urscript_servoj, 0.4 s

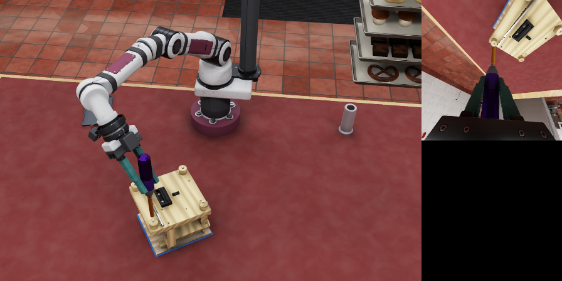R joints 24 50 41 3 103 -117, 555 -90 290, 29 50 -82, -86 50 0, 29. Camera 1340 169 1224, -71 -10 -70, -13 99 -1
servoj([0.4104, 0.8682, 0.7121, 0.0478, 1.8052, -2.0457])
rq_move(163)

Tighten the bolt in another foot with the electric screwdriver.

servoj([0.4104, 0.8672, 0.7254, 0.0543, 1.7922, -2.0485])
rq_move(255)
